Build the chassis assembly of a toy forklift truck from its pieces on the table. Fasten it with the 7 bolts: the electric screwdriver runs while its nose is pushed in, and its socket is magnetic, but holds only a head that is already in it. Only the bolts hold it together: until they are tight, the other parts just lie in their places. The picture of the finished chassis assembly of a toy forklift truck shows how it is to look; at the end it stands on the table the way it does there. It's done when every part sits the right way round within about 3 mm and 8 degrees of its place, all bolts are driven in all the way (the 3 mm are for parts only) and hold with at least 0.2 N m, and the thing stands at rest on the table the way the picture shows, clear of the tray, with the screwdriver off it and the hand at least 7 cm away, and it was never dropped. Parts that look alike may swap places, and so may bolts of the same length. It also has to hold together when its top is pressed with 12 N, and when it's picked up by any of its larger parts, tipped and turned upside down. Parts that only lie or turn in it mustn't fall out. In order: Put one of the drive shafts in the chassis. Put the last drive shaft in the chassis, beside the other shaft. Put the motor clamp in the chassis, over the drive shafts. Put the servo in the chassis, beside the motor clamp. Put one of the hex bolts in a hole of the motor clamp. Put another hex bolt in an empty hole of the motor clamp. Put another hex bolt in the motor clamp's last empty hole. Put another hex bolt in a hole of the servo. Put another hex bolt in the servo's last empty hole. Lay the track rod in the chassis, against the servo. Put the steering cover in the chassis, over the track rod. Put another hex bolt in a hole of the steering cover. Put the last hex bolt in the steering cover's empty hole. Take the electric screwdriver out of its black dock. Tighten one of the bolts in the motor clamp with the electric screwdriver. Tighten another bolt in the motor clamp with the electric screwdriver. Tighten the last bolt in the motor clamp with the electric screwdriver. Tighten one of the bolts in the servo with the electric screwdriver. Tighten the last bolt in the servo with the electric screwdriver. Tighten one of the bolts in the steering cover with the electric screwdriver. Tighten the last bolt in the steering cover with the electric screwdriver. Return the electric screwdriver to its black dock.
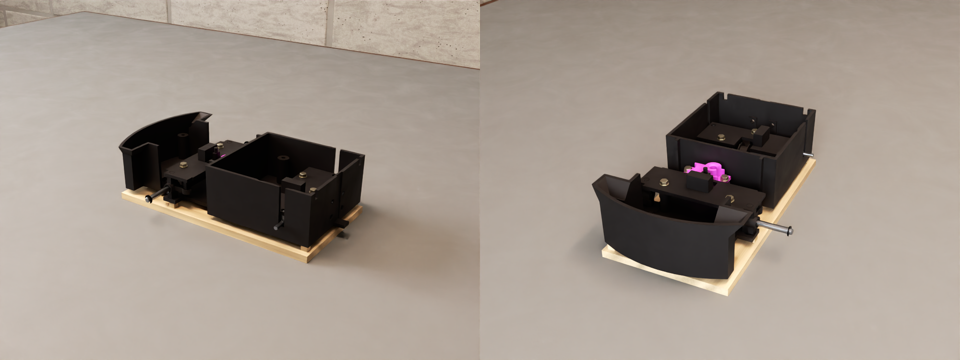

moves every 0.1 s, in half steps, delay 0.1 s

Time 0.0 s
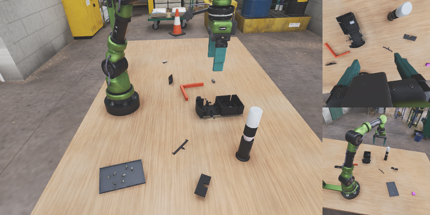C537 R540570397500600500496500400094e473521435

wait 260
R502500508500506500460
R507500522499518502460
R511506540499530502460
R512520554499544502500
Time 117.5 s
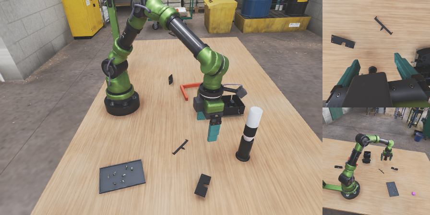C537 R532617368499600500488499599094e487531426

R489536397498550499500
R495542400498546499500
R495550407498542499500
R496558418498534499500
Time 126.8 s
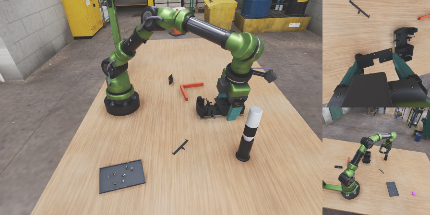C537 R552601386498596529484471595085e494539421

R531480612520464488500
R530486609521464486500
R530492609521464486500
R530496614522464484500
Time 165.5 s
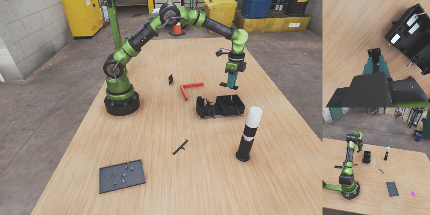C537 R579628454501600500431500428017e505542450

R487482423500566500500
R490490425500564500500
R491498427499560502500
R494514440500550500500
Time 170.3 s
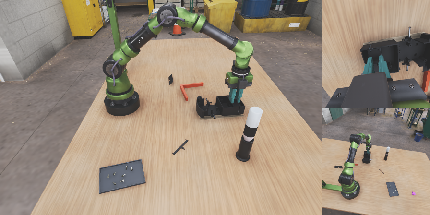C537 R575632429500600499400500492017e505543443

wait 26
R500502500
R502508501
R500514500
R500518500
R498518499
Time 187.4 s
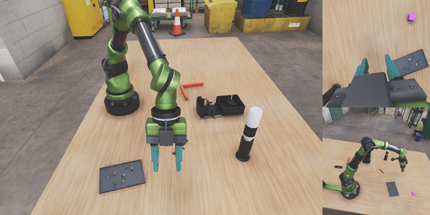C537 R496612324498594466400499502047e472530412

R415522434492502498500e485516465
R416530437491500500500e496522466
R418538441493502501500e503530461
R418540441493502501500e503536456
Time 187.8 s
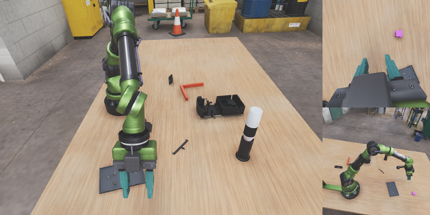C537 R478618311498592462400500504047e470535404

R420540441493502501500e499540454
R423544445494502499500e498544453
R430554453494502499500e498548453
R438564463e500550457
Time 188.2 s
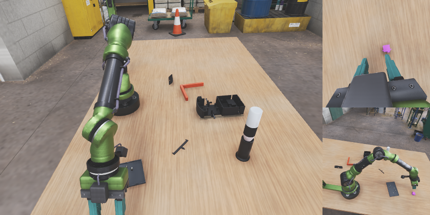C537 R461628299498591458400500505047e470544394

R457564475496500500500e505548466
R475554487
R491536495e508524489
hold
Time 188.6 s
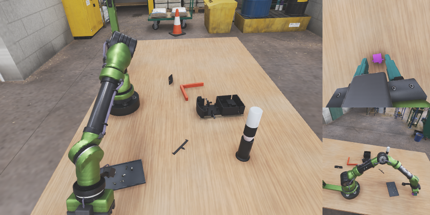C537 R455639296498590456400500505047e470551389

R502504501
hold
R500500500
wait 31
R500502500
R500512500
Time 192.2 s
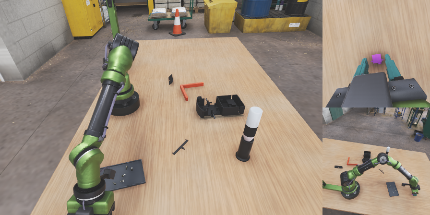C537 R455640295498590456400500505047e471553388

R497522501e507514495
R498520499
R501512498
R501508498e510510498
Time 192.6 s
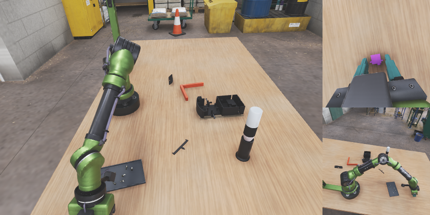C537 R454643295498590456400500505047e472555387

R498506499
R500504500
Re509508500
hold
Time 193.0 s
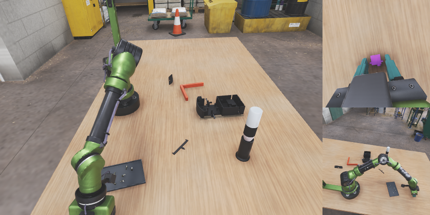C537 R454644295498590456400500505047e474557387

R500502500
R498500499500500500460
R500500500500500500460
R500500500500500500460
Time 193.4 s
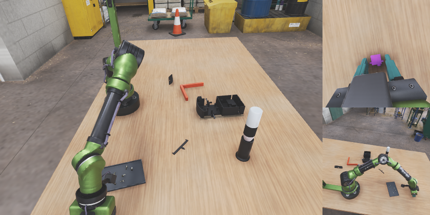C537 R454645295498590456400500505047e475557387

R500500500500500500463
hold
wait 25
R500496500
R501492498
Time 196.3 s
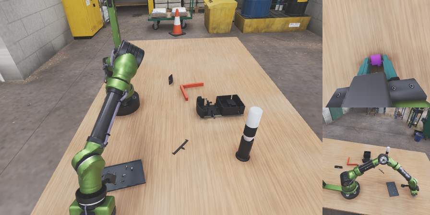C537 R454645295498590456400500505036e475557387

R501484498e513502505
R502476501
R505472507502500501500
R510470519506500506500
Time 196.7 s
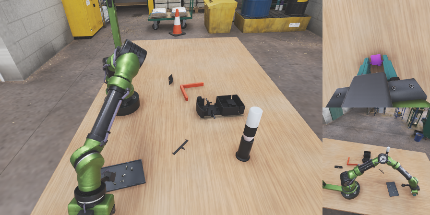C537 R455641295498590456400500505036e477556389

R520476538513498509500
R535484566525494513500
R545490585532492517500
R552494598535492519500
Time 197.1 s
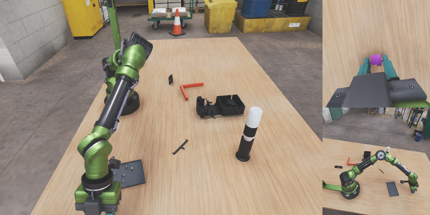C537 R460636306492594468400492501036e484553396

R554494602538490518500
R556498603539490516500
R557502601540492515500
R558504599540492515500
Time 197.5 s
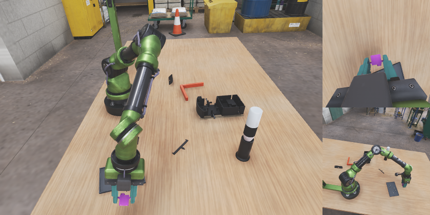C537 R472635327481598492402481491036e493551404

R558504595541490513500
R558502595541490513500
R557500596542490511500
R559500597543492509500
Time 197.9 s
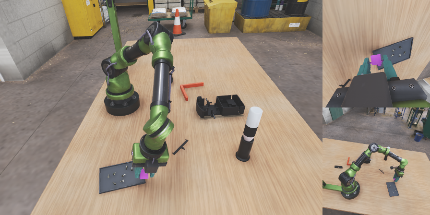C537 R484635347472594518405476478036e498552409

R556498598543492509500
R554496599541492508500e520514513
R555496597542494507500
R556500595543494505500
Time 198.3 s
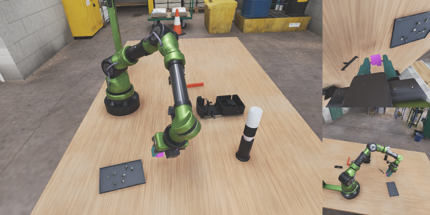C537 R494635366465585540408478467036e501553412

R557502594544494503500
R557504594544496503500
R557506594542496502500
R555508593540498501500
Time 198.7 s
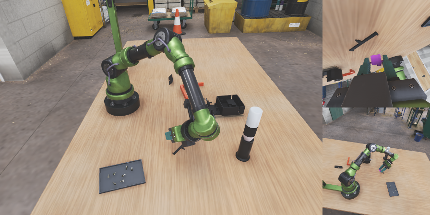C537 R506635386460567562410487458036e504557412

R549512583538498500500
R540518569532500499500
R530520550522500501500
R518522526e514528503
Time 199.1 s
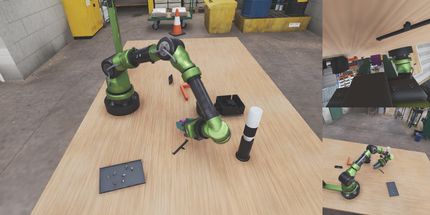C537 R518638405459546579411499454036e507565411

R508520506
R502512501
hold
hold
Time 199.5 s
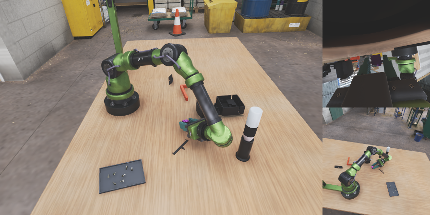C537 R519641407458544580411500454036e508568411

hold
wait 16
R500502500
R498506499
R498506499
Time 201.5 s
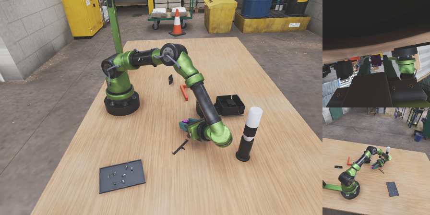C537 R519641407458544579411500454036e508568411

R498504499
hold
R499502502501500498514
R499502502501500498513
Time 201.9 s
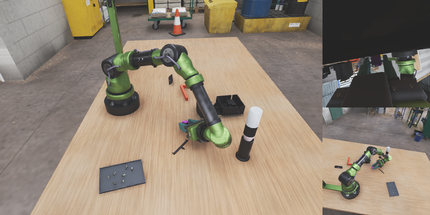C537 R519642407459544580411500454036e509568411

R500500500500500500500
hold
hold
hold
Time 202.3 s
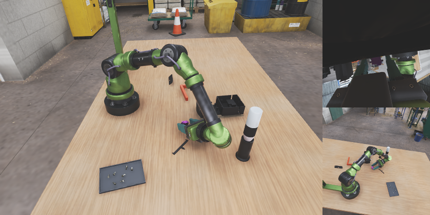C537 R519642407459544580411500454049e508568411

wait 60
R500496500
R501472498
R501450498498500499500
R501452503484500492500
R499466506468500483486
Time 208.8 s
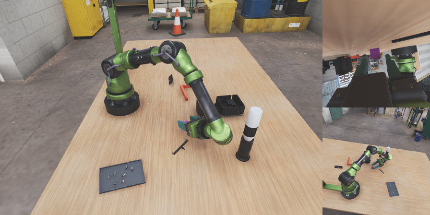C537 R519636407459546579411500454049e507561414

R498482508456500476500
R499494506448500474500e494426605
R498500504444500473500
R497502501444500473500
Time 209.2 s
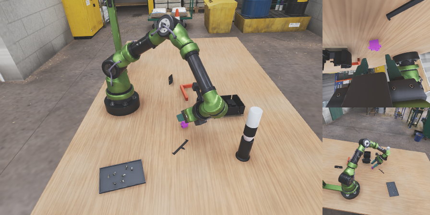C537 R518632408468572562411500454042e506548430

R498506499444500473500
R499508497446498473500e456450595
R499510497451498474500
R499514497454500475500
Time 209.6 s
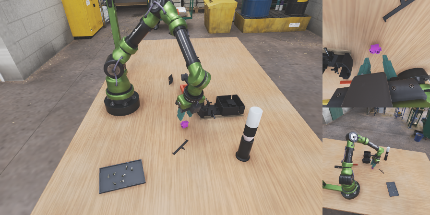C537 R518634408488597523411500454035e496533455

R500518496464500483500
R500518496476500490500
R499512497
hold
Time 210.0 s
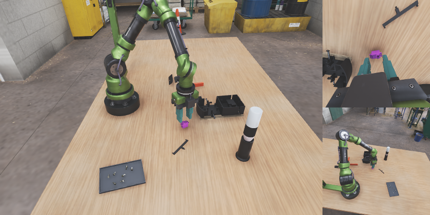C537 R518637408500600500411500454035e491531462

hold
hold
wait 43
R500504500
R499512502498500499500
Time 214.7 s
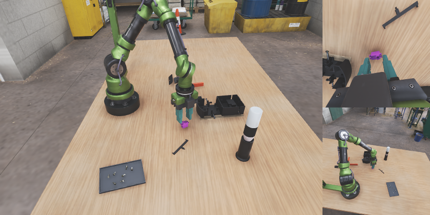C537 R518637408500600500411500454035e491531462

R498516504
R499514502
R500510500
R502506501
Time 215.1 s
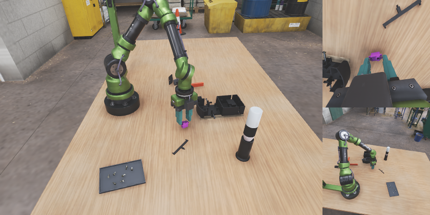C537 R518640408500600499411500454035e493532462

R502504501
R500502500
hold
hold
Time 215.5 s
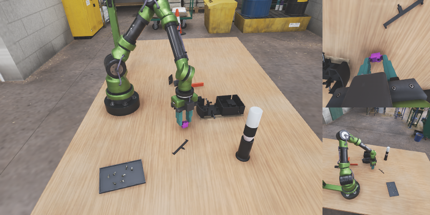C537 R518641408500600499411500454035e493532462

R500500500500500500465
hold
hold
hold
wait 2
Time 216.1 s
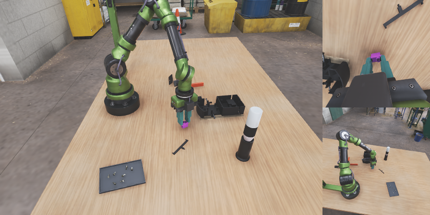C537 R518641408500600499411500454025e493532461

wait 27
R500494500
R501488503
R502480501500498500500
R504470502500496500500
R511454508500488500500e475484514
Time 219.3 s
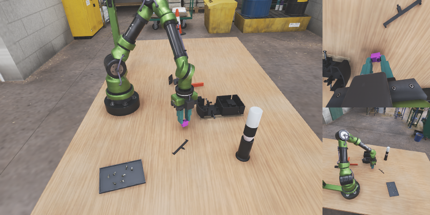C537 R518638408500600499412500453025e490530462

R525444518500478500500
R545438526500464500500
R560436532500450500500
R569444541500440500500
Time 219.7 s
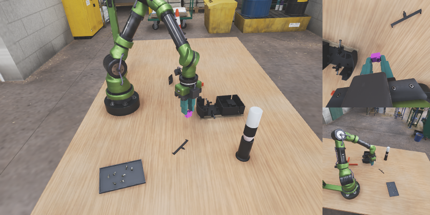C537 R523627412501600499420500440025e485527465

R570454547500436500500
R572466548500434500500
R575480547500434500500
R574498549500434500500
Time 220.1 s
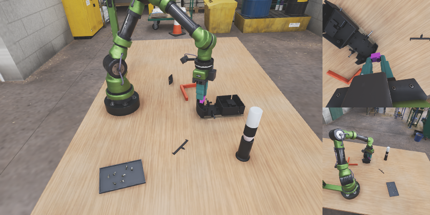C537 R540616422500600499462500408025e484527464

R569516546500438500500e536526508
R554534535500452500500
R535544523500466500500
R518542512501482498500
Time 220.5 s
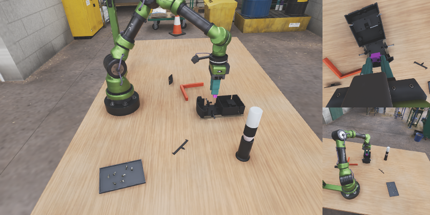C537 R553620430500600499499499400025e490531466

R509534505
R503518499
R500506500498500499500
R500500500
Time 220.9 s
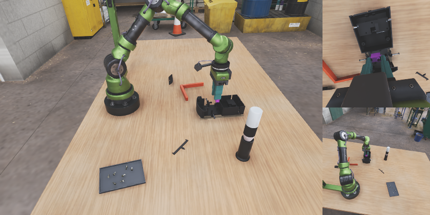C537 R555627432501600500507499400025e494534466

hold
hold
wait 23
R500502500
R500504500
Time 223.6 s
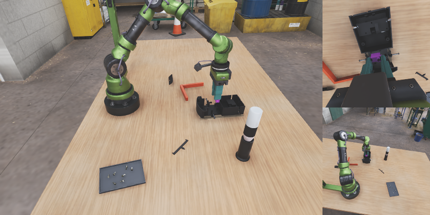C537 R555627432501600499507499400025e494534466

R500508500
R500512500
R500516500
R502518501
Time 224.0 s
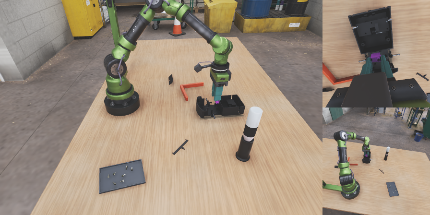C537 R555629432501600499507499400025e495535466

R502518501
R502514501
R500510500
R500506500
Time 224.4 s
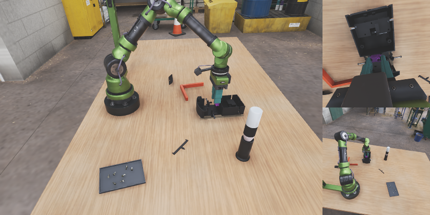C537 R556632432501600499507499400025e497536466

R498504499
R500504500
R500504500
R500504500
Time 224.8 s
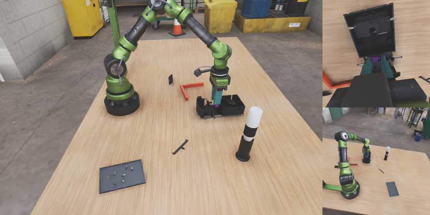C537 R555633432501600499507499400025e497536466

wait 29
R499502502
hold
R501502503
hold
hold
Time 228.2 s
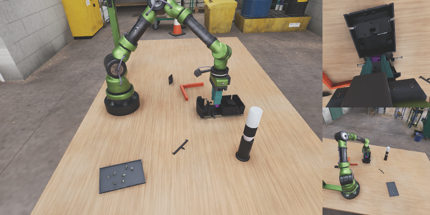C537 R555633432501600499507499400025e497536466

R500502500
hold
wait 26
R500502500
R499504497
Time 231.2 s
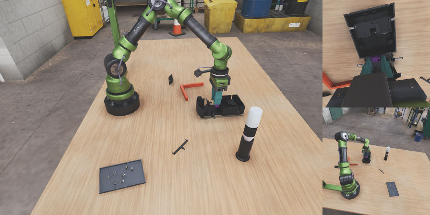C537 R555634432501600499507499400025e497536466

R499506497
R498510499
R500512500
R500510500
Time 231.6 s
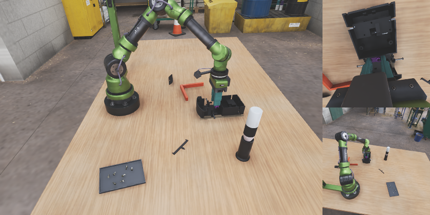C537 R555635432501600499507499400025e497537466

R500506500
R500504500
R500504500
R501504498
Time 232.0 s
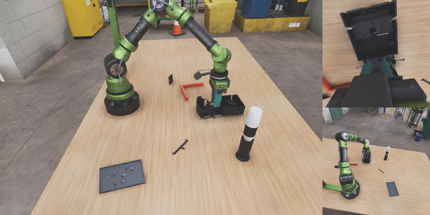C537 R555637432501600499507499400025e498538466

R501504498
R500504500
R500506500
hold
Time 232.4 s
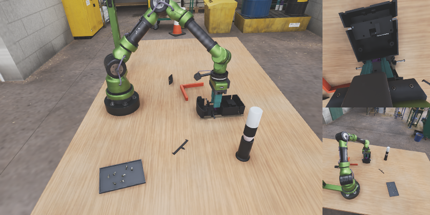C537 R555638432501600499507499400025e499538466

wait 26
R500502500500500500515
R500502500500500500505
hold
hold
